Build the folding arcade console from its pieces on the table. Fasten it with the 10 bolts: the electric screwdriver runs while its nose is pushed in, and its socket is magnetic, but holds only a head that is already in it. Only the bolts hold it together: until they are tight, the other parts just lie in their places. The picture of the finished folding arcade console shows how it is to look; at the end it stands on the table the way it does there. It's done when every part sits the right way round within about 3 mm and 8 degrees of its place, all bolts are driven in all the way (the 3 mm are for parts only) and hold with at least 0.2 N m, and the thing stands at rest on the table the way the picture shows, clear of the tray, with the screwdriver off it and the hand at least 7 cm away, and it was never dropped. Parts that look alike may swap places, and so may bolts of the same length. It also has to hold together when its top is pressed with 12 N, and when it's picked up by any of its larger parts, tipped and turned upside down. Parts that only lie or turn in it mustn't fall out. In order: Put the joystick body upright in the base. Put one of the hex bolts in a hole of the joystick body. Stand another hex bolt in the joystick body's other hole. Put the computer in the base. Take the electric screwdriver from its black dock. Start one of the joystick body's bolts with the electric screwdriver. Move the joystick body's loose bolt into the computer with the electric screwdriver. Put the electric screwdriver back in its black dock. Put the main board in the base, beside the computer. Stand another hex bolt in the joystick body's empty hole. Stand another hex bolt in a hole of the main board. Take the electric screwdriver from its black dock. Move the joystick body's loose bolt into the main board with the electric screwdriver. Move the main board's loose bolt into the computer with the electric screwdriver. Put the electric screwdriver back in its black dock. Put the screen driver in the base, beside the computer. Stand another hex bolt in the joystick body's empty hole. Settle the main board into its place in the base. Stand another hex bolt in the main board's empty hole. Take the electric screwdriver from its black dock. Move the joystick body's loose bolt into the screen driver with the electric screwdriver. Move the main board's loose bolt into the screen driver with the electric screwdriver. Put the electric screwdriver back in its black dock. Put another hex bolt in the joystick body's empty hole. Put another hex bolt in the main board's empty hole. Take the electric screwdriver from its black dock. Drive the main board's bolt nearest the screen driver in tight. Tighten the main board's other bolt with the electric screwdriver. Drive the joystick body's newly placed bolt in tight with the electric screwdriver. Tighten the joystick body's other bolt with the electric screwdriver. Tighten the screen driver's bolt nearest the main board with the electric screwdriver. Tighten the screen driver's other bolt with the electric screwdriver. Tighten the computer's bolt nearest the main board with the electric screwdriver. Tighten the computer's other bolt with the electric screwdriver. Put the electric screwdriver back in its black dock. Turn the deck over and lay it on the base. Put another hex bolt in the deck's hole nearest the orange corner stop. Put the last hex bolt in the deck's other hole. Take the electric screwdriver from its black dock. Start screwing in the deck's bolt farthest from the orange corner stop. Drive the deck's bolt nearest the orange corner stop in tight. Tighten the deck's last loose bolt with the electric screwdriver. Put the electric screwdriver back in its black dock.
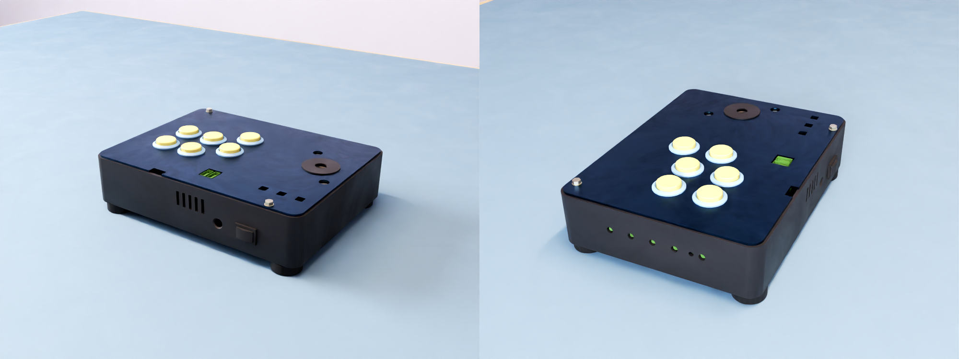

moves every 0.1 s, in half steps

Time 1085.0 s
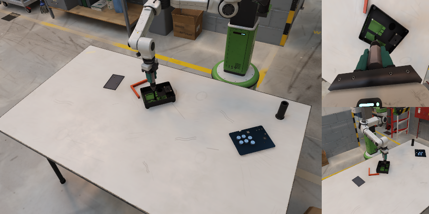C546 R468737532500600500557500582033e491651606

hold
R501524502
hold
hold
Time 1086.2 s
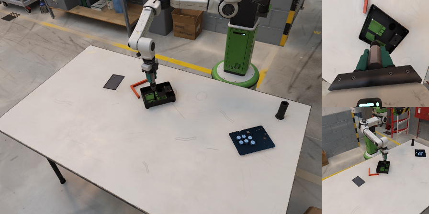C546 R468738532500600500557500582033e491651606

hold
hold
hold
hold
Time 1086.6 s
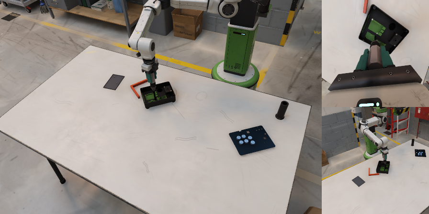C546 R468738532500600500557500582033e491651606

hold
hold
hold
hold
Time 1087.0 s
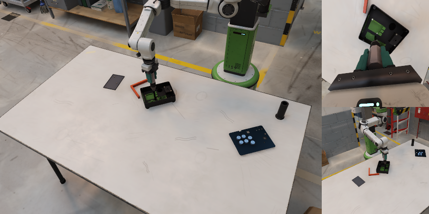C546 R468738532500600500557500582032e491652606

hold
hold
hold
hold
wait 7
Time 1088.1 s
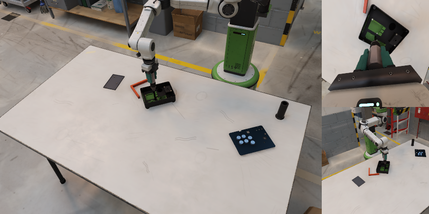C546 R468738532500600500557500582033e491652606

hold
hold
hold
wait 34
R501512502
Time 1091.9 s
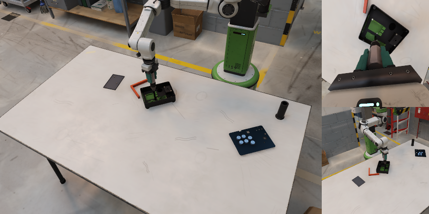C546 R468738532500600500557500582033e491652606

R501506502
R501500502
R499496503
R496498504498500496500
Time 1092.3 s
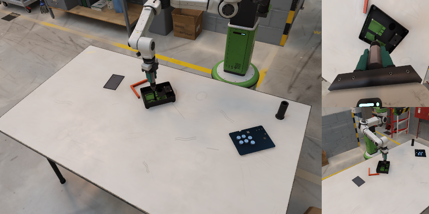C546 R468737532500600499557501582033e491651607

R488502508495500491500
R479504515492500484500
R468506521487500480500
R463510523487500475500
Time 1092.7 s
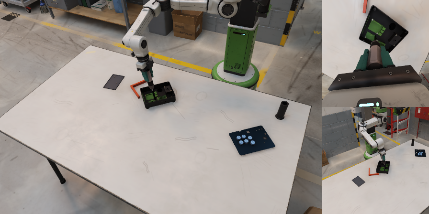C546 R462737535514599491556500583033e491656611

R460512523487500475500
R462514522487500475500
R463514521486500476500
R471514517489502479500
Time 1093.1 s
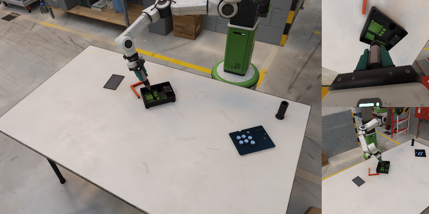C546 R454740540533592481556497583033e491667610

R480512513493502486500
R490508507495500494500
hold
R500498500
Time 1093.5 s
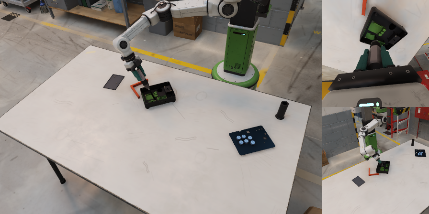C546 R452741541538590478556497583033e491672608

R498494501
R496488502
R495482503
R491476505
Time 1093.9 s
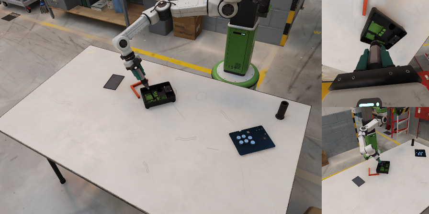C546 R452739541537590478556497583033e491670608

R488468508
R488456504501500502500
R492446497504500507500
R501444479509500513500
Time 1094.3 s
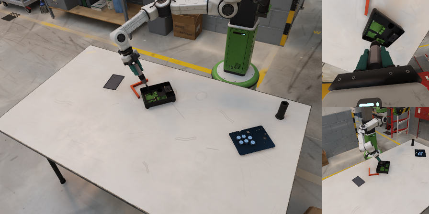C546 R450729541533592480557497582033e491665608

R513452464513500520500
R521464449514500524500
R525472447515500526500
R527480446515500526500
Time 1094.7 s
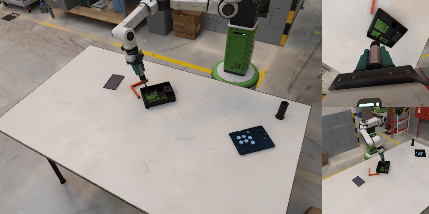C546 R454723531515598491557499582033e490653605

R527484451512500523500
R522490460509500518500
R517494471509500513500
R511500481507500510500
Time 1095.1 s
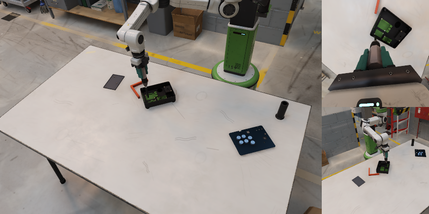C546 R458721523503600498557500582033e490646598

R507504487503498505500
R503504496
R502500499500500500500
hold
hold
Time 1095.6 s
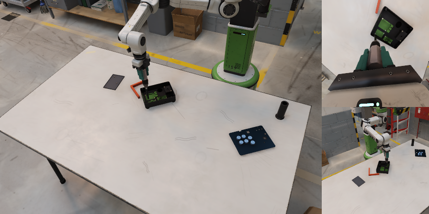C546 R459722522501600499557500582033e490645596

hold
R500496500501500502500
hold
hold
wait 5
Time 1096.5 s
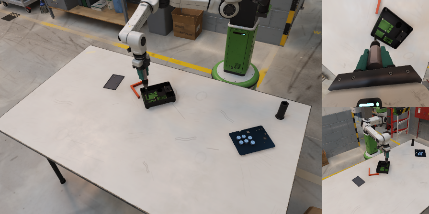C546 R459722522500600500557500582033e490645596

hold
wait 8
R501510502
R501526502
R500540500
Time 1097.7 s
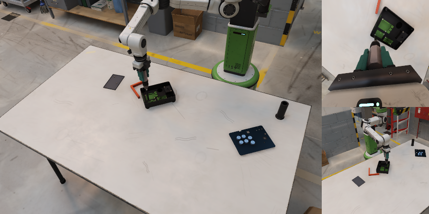C546 R459726522500600500557500582033e490646596

R502546499
R500540500
R500528500
R500514500
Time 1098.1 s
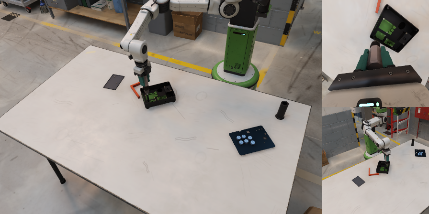C546 R459735522500600500557500582033e489651595

hold
R500500500
hold
hold
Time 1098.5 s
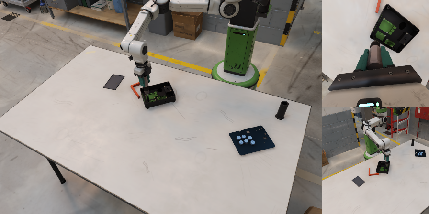C546 R459735522500600500557500582033e489652595

R503498501
hold
R500500500
R500500500
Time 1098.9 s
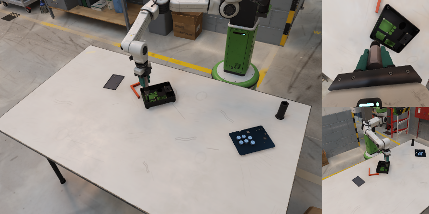C546 R459736522500600500557500582033e489652595

R502500499
hold
hold
hold
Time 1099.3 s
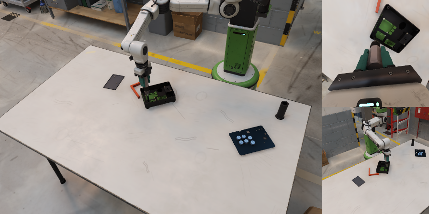C546 R459736522500600500557500582033e489652595

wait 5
R500500500
R500504500
R500510500
R500514500
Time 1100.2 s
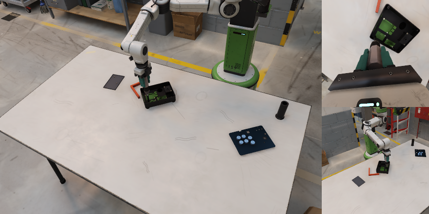C546 R459736521500600500557500582033e489653595

R500516500
R503518501
R503520501
R503524501
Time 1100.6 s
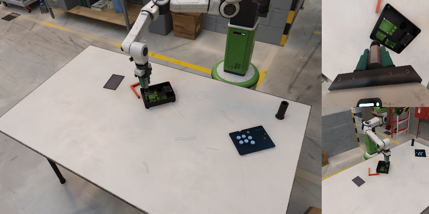C546 R459737521500600500557500582033e489653594

hold
hold
hold
hold
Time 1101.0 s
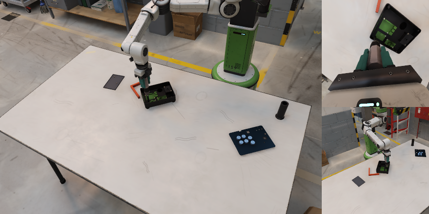C546 R459737521500600500557500582033e489653594

hold
hold
hold
hold
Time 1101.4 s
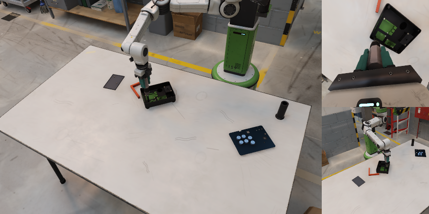C546 R459738521500600500557500582033e489653594

hold
hold
hold
hold
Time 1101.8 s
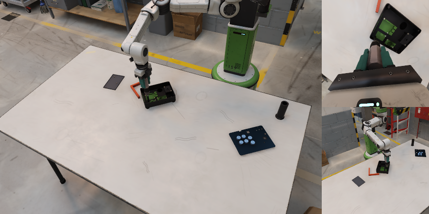C546 R459738521500600500557500582033e489653594

hold
hold
hold
hold
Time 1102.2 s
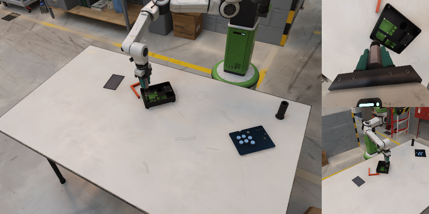C546 R459738521500600500557500582033e489654594

hold
hold
hold
hold
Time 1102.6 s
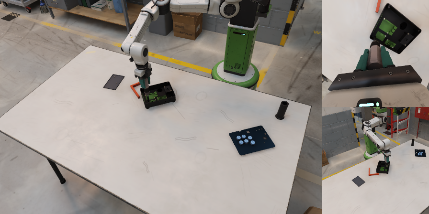C546 R459738521500600500557500582033e489654594

hold
hold
hold
hold
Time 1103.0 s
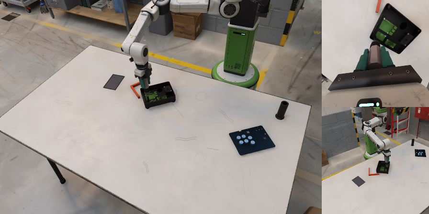C546 R459738521500600500557500582033e489654594

hold
hold
hold
hold
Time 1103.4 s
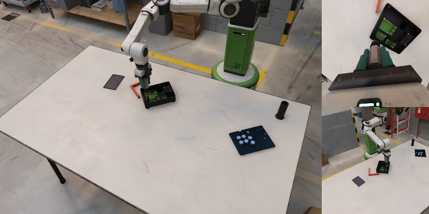C546 R459738521500600500557500582033e489654594

hold
hold
hold
R501516502
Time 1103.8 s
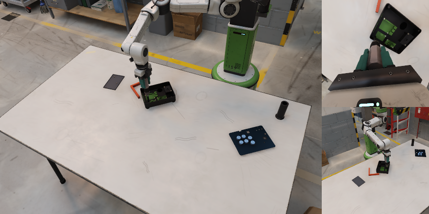C546 R459738521500600500557500582033e489654594

R501508502
R500502500
R502498499
R502496504497500499500
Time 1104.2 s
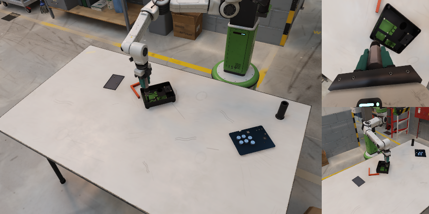C546 R459737521500600500557500582033e489653594

R498498510495500498500
R495502521487500496500
R491504531481500494500
R489506539476500492500
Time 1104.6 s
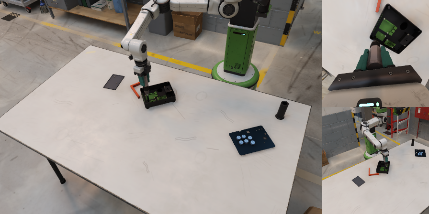C546 R458737525503599490557507582033e490655603

R489508544473500491500
R488510547471500492500
R489514544471500492500
R490514539474500493500
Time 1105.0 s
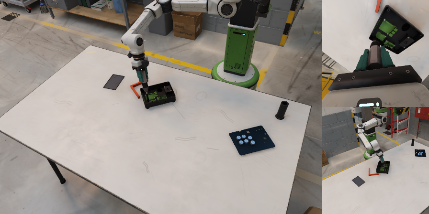C546 R455739535509595468557521579033e494665621

R492512529479500495500
R496508518488500495500
hold
R503498501500500500500
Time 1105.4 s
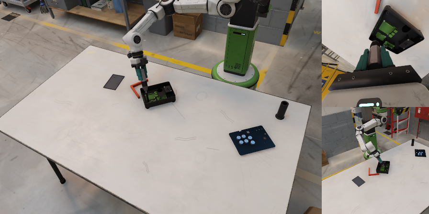C546 R454741539512590459559527576033e498672627

R503494501
R500490504
R498484505
R496478506
